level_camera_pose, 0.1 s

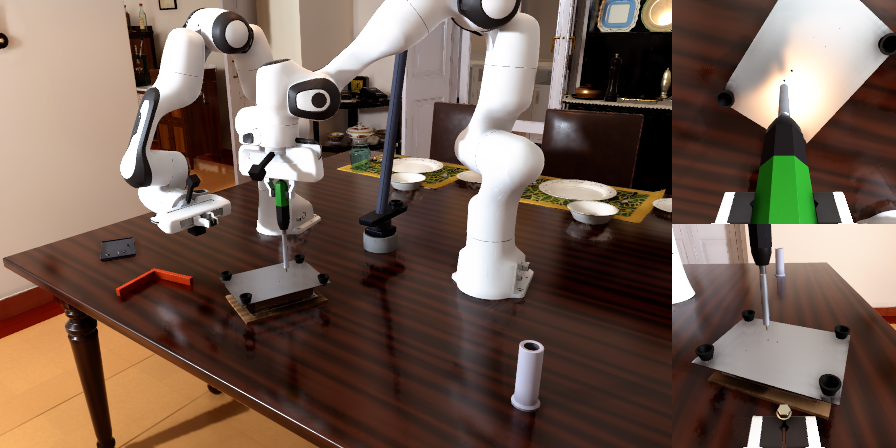R -333 478 1331, 75 10 -65, -66 0 -76, 2. L -131 363 1199, -1 100 -3, -90 1 43, 28. Camera 632, -1 35 94, 100 2 0
R417619583575510435434500424002 L467591550499600497410501543028

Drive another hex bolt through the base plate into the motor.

R417619583575510435434500424000 L467591550499600497410501543000
